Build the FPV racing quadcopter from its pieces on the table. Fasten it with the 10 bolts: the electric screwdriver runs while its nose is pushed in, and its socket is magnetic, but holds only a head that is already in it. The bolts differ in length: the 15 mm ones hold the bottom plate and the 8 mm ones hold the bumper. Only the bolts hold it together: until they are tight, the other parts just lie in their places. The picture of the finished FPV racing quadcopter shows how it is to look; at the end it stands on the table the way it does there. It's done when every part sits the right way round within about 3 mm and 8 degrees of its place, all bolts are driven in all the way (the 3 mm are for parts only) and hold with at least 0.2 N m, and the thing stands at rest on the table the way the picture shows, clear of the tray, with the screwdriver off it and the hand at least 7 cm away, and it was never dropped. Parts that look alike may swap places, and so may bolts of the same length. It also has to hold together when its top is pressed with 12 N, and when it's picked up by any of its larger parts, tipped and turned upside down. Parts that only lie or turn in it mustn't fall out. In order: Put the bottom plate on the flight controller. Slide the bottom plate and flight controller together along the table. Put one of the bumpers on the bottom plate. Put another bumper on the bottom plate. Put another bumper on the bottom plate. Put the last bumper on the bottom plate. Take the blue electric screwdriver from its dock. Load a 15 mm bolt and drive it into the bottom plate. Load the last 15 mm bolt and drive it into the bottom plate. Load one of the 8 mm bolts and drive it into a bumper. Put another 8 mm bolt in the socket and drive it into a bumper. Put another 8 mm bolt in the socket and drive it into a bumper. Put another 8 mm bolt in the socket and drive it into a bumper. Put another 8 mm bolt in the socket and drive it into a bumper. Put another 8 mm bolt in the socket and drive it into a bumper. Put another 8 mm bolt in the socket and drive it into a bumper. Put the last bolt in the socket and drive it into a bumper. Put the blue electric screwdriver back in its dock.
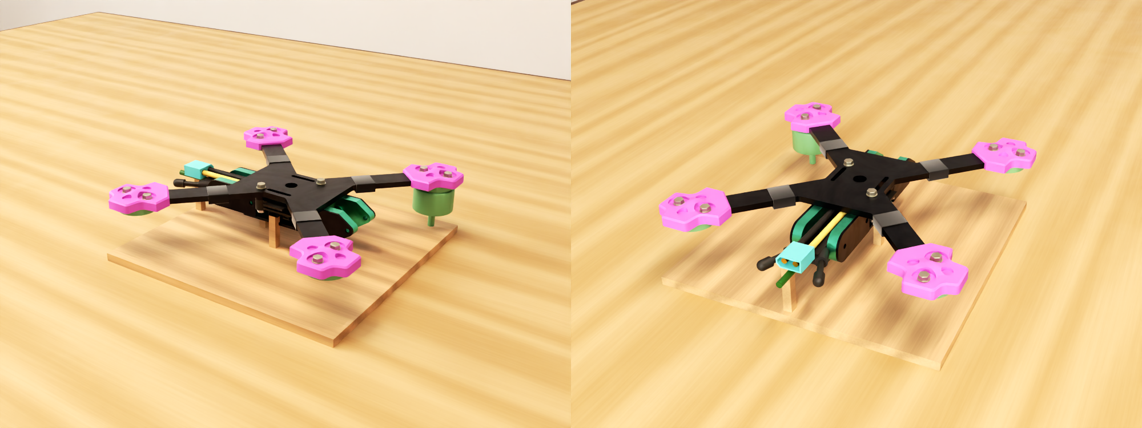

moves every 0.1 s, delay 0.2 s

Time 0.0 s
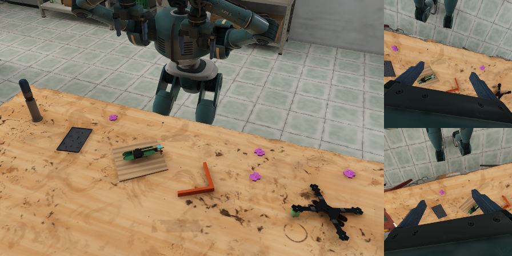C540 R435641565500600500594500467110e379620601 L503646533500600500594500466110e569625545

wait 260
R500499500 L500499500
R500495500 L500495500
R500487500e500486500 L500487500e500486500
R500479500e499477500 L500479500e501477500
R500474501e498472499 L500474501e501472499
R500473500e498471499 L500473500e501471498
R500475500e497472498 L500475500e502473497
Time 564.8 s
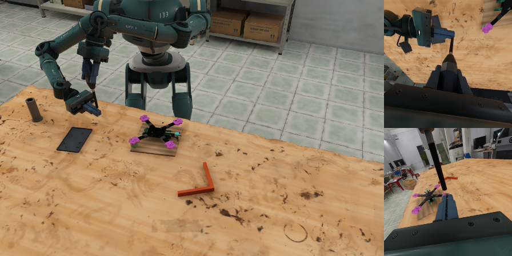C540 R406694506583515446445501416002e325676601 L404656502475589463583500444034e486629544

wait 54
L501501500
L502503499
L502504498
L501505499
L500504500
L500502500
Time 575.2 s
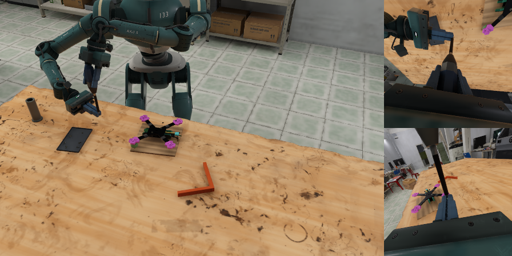C540 R406695506583516446445500416001e326675601 L404661502475589463583500444034e487632544

L500497500
L500499500
hold
hold
hold
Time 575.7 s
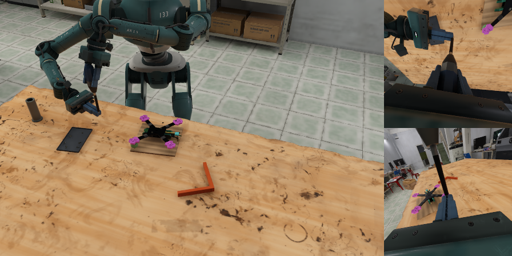C540 R406694506583515446445500416002e326675601 L404660502475589463583500444034e487631544

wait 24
L500500501
L500503501
L500506500
L500509500
L500505500
L500497500
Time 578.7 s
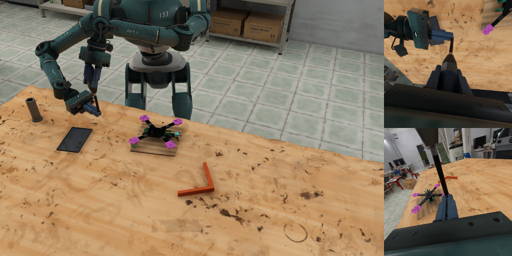C540 R406695506583516446445500416002e326675601 L404661502475589463583500444034e487632543

L500494500
L500496500
hold
hold
hold
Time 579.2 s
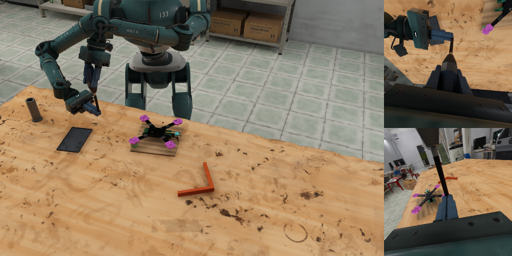C540 R406694506583515446445500416001e326675601 L404660502475589463583500444034e487631544

hold
hold
hold
hold
hold
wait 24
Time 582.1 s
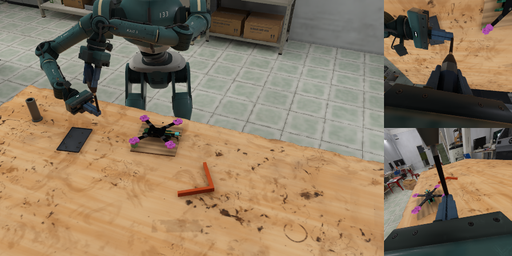C540 R406694506583515446445500416001e326676601 L404660502475589463583500444034e487631544

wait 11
R500501500500500500514
R500501500500500500509
hold
hold
L500499501
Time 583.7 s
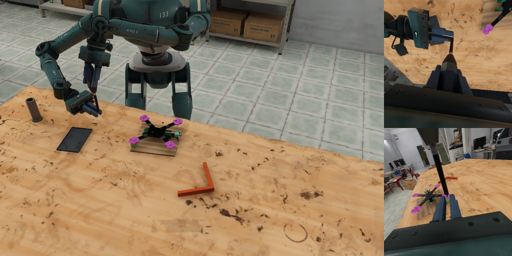C540 R406695506583515446445500416010e326676601 L404660502475589463583500444034e487631544

hold
R500499501 L500498500
R498499502 L501491500
R494500504 L504486501
R486501508502501501500 L520493505
R481504511504502503500 L537503508e541505490
R484507510508504507500 L546508508
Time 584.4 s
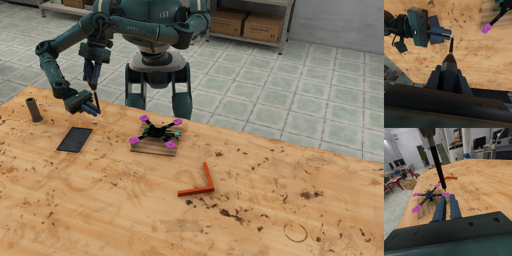C540 R403695508582516445445501417010e324673604 L408657503475589463583500444034e491630543

R487511507513506510500 L547510509
R488513504515507511500 L543510509
R488512503514507511500 L539509507
R488512503514506511500 L537509507
R490511504515506511500 L536509507e535507505
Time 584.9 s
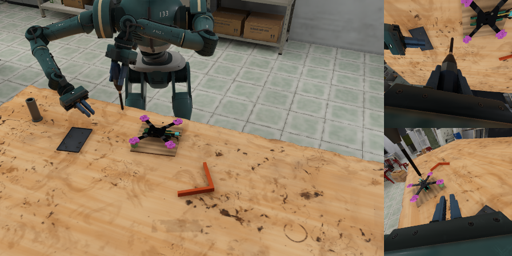C540 R396700511573539444436508423010e319657603 L429661507474589462583500444034e511635540

R490512504515507511500e500498496 L536508507
R490514503516508513500 L540509508e538508510
R487518503519509515500 L545511509501499499500
R487514502519510515500 L547508510
R487517504520510516500 L548511510
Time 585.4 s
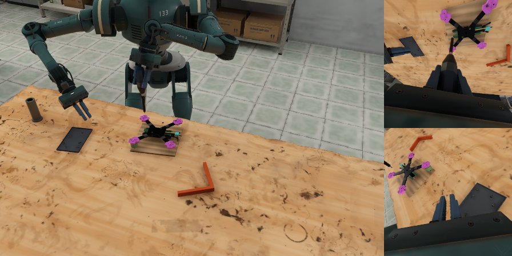C540 R390708513551573453424513437010e319652598 L453667511475589462583500445034e537642546

R487515504520510516500 L548509509
R488515506520510515500 L548508510
R488514506519509515500 L542510509
R488514506519509515500 L535513507
R490516506518508514500 L522515504
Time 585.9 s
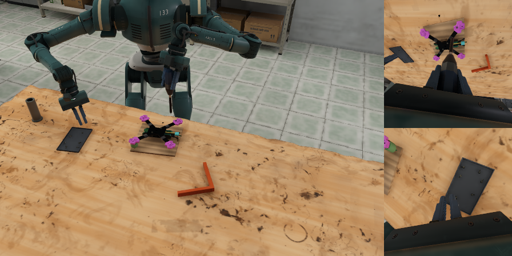C540 R384716515522594476411509455010e324660588 L477672517475589463583500445034e556646557

R492516505515507512500 L509516502
R494515504510504508500 L501512501
R497513502 L499506500
R499507501 L499502500
L499500500
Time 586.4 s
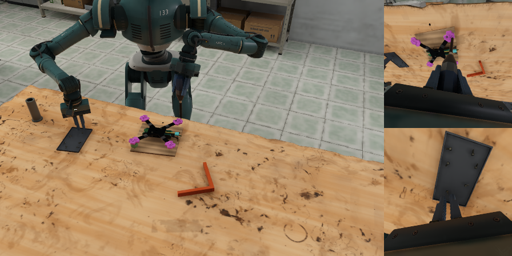C540 R379724517500600500406500467010e332667576 L485680518476590463583500445034e565650566

hold
L500499500
hold
hold
hold
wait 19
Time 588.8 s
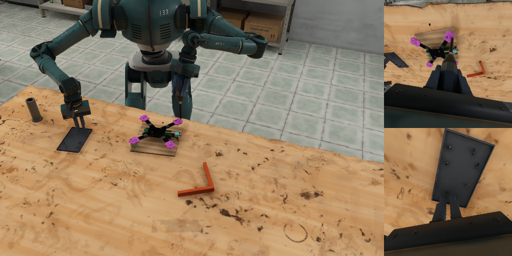C540 R379725517500600500406500466010e332667576 L485680518476590463583500445034e565651566

hold
hold
hold
hold
hold
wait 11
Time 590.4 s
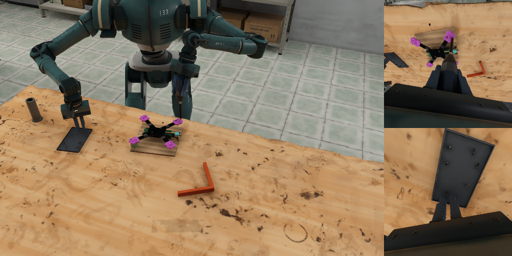C540 R379725517500600500406500466010e332667576 L485680518476590463583500445034e565651566

hold
hold
hold
hold
hold
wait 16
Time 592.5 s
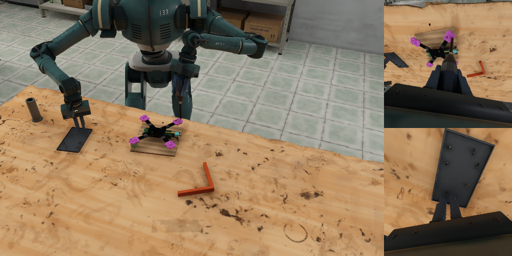C540 R379725517500600500406500466010e332667576 L485680518476590463583500445034e565651566

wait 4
R501502500
R501504500500501499500 L499499500
R500505500 L499500501
R500505500 L499501501
R500505500 L499502501
